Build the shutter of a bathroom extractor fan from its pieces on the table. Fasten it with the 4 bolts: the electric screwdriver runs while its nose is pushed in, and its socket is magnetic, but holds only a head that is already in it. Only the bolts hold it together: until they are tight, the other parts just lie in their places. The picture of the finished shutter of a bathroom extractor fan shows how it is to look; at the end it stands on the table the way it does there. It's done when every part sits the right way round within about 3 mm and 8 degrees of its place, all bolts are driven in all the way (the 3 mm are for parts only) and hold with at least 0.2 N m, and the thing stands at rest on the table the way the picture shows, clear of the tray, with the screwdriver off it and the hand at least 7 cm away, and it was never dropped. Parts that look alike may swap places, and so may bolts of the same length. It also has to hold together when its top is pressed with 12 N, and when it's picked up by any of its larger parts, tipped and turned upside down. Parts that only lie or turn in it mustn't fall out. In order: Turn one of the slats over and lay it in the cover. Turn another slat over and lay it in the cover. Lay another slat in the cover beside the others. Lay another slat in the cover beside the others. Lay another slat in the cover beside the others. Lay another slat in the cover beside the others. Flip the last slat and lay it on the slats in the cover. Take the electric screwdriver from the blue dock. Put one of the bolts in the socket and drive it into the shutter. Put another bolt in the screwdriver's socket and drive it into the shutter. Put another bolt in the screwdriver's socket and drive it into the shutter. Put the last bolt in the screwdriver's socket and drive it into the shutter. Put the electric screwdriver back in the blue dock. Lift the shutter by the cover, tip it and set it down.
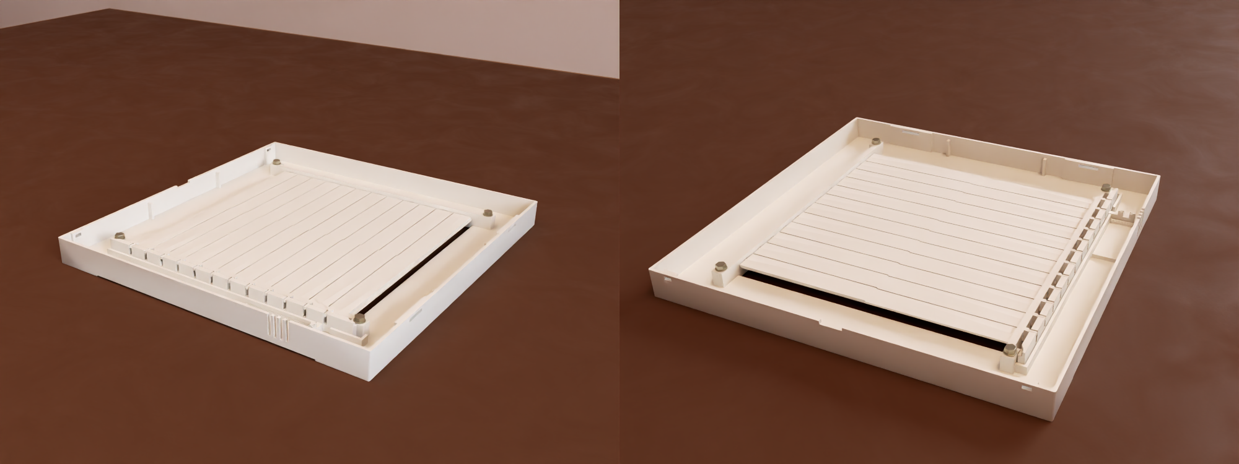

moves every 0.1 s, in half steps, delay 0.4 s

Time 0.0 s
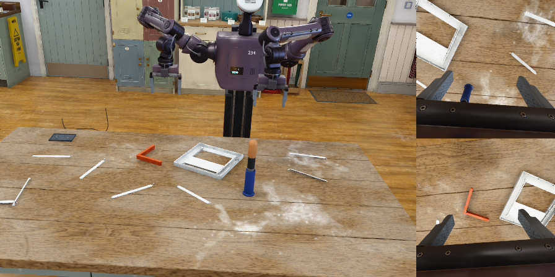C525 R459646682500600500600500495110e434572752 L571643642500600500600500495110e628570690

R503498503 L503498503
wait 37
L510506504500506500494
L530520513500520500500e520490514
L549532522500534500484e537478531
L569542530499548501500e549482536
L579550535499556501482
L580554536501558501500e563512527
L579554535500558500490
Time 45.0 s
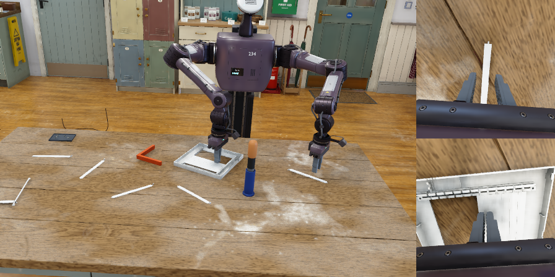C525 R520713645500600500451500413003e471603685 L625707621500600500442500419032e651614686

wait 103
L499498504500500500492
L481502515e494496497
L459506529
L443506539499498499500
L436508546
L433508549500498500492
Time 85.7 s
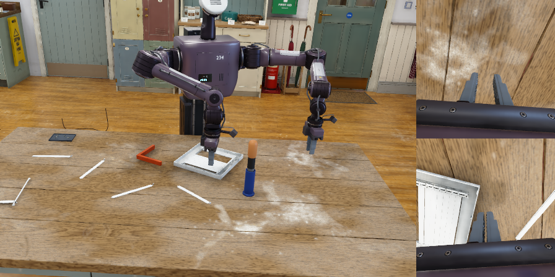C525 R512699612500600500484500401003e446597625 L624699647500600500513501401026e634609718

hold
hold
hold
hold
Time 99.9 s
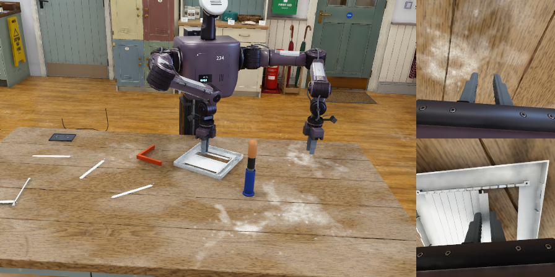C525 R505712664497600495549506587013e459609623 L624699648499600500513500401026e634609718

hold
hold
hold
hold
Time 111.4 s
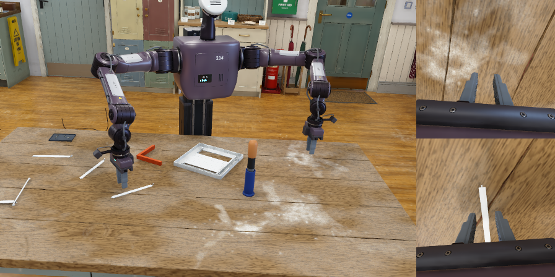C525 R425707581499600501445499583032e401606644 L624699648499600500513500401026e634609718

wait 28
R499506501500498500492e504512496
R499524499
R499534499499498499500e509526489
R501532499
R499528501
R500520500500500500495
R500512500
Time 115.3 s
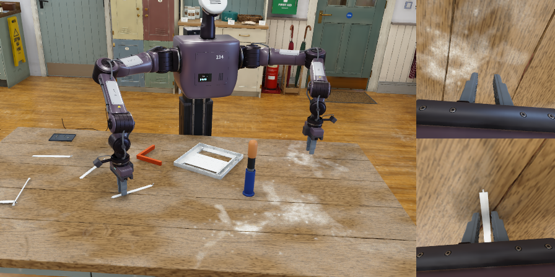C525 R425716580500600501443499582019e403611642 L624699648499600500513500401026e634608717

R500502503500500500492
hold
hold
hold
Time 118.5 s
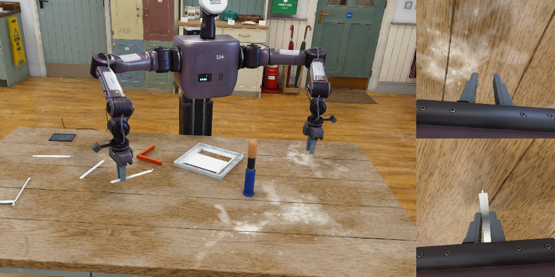C525 R425700580500600500443500582012e399607645 L624699648499600500513500401026e634608718

B499500497
B497501487
B494502471
B490504455
B487505443
B485505436
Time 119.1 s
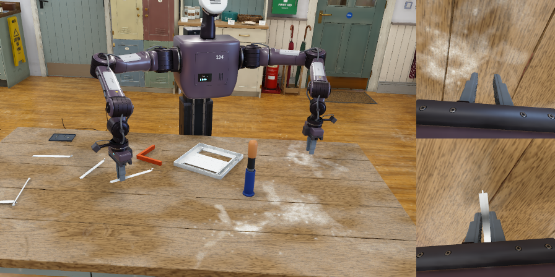C525 R424700581500600500444500583012e399607646 L624699647499600500513500401026e634608717

B485505436
R501498501 B487505440
B489504449
B492503462
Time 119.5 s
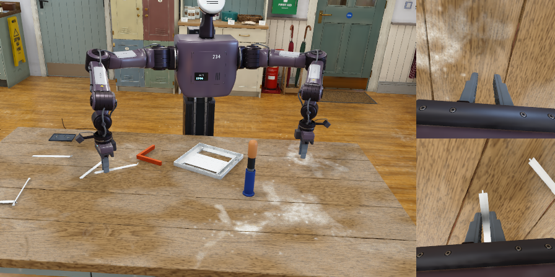C525 R403700599500600500457500590012e389607664 L610699635499600500498500400026e632608705

B495501479
hold
hold
hold
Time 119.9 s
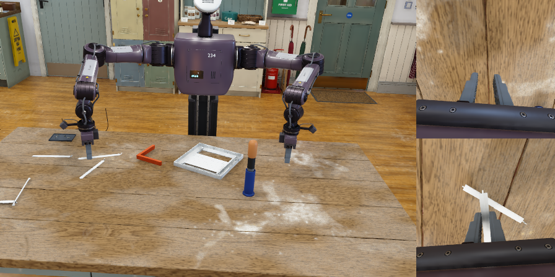C525 R382700625500600500473500596012e379607692 L592698624500600501481500402026e625608687

hold
hold
hold
hold
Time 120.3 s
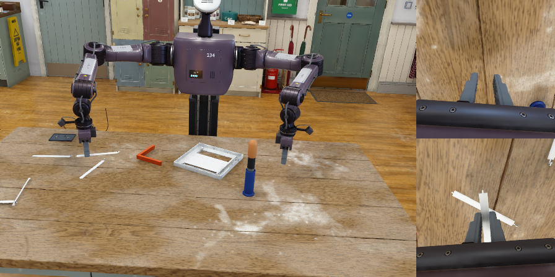C525 R380700628500600500475500597012e378607698 L589699622500600501478501402026e623608684

hold
hold
hold
hold
hold
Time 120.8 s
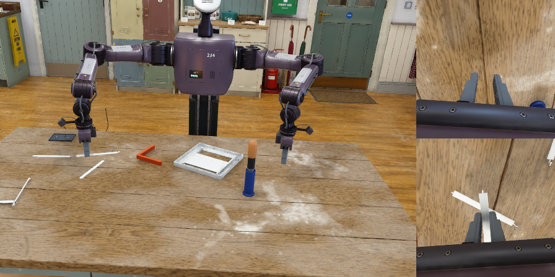C525 R380700628500600500475500597012e378607698 L590699622500600500478500402026e623608684

R518498507500504500500
R548500517500508500500
R573500526499512501500
R589502530499514501500
R594502530500516500500
R597502531499518499500
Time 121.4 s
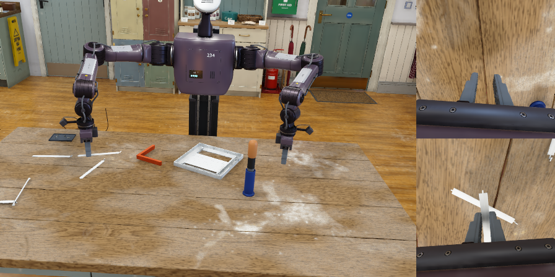C525 R383700629500600500477500597012e377607698 L589699622500600501478500402026e623608684

R599500529499516499500e507496482
R599500532500516500500
R599500529500518500500
R599502532499518499500
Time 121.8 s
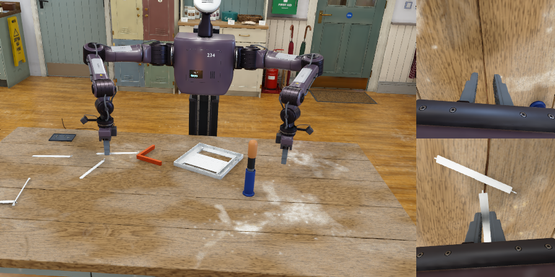C525 R402701635499600499489501599012e376608700 L590699622499600500478500402026e623608684

R597500531499516499500e526498455
R596502532500516500500
R596500532500518500500
R596500532499518499500e549492435
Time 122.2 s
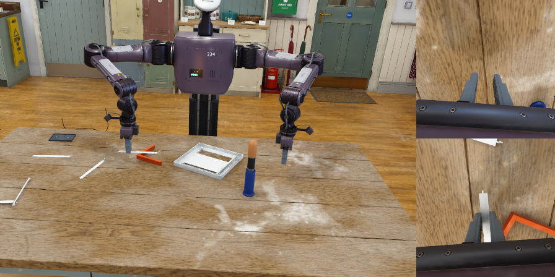C525 R424701641498600498502502600012e379608695 L590699622500600501478501402026e623607684

R596500532499516499500e559484431 Le497498494
R597500533499516499500e567488431
R596502532500518500500e580486433
R596500529499518499500 Le496500496
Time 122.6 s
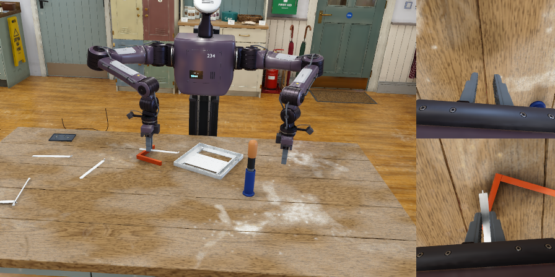C525 R446702648498600498515503599012e385608685 L590699622499600500478500402026e623609685

R594500530499516499500e590496443
R597500531499516499500e602486447 Le496494493
R597504531499518499500
R594502530500518500500e604504466
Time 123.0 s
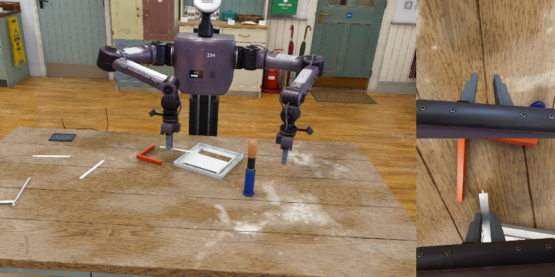C525 R468702655497600496528504596012e400604669 L590699622499600501478500402026e623609685

R592504530499516499500e608488475
R583516530499514499500
R561530522499512499500
R531540512
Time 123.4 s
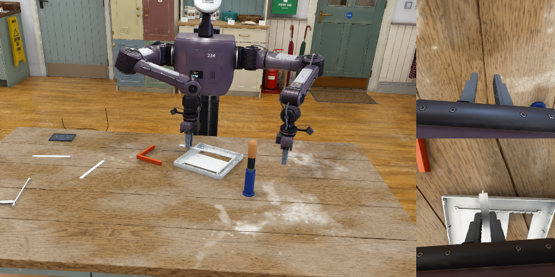C525 R490703661497600496540505591012e422604658 L590699622499600501478500402026e623609684

R507534504e521518499
R499514501
R499502501
hold
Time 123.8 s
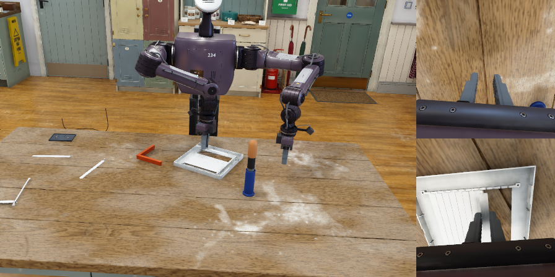C525 R506708666497600495549506587012e443605654 L590699622499600500478500402026e623608684

hold
hold
hold
hold
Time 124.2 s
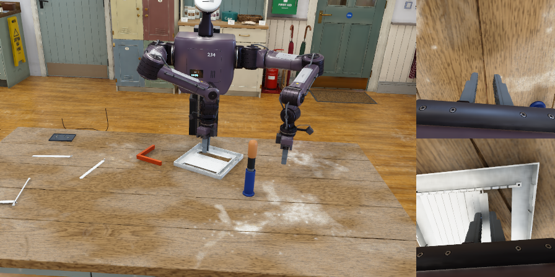C525 R507711666497600495549506587012e445607654 L590699622499600501478500402026e623608684

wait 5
R499504501
R499512501
R497514503501500501500
R497512503
R497510503
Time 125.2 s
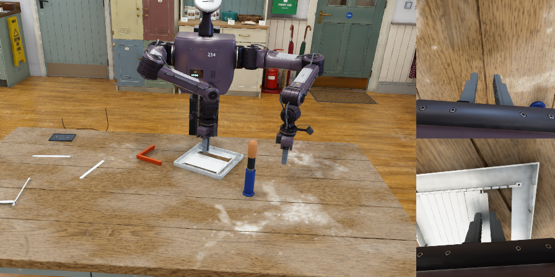C525 R507711666497600495549506587012e445607654 L590699622499600501478500402026e623608684

R499508504
R500504503
hold
R499500501
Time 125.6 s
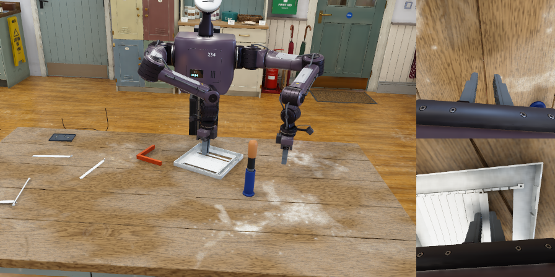C525 R506714666497600496549505587012e446609653 L590699622499600501478500402026e623608684

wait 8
R499500501500500500515
R499500501500500500510
hold
hold
hold
hold
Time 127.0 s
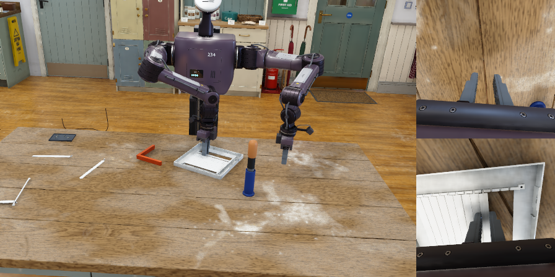C525 R507715666497600496549505587012e446610653 L590699622499600501478500402026e623608684

R499496501
R499492501
R497490500500500500485
R496494499501500499500
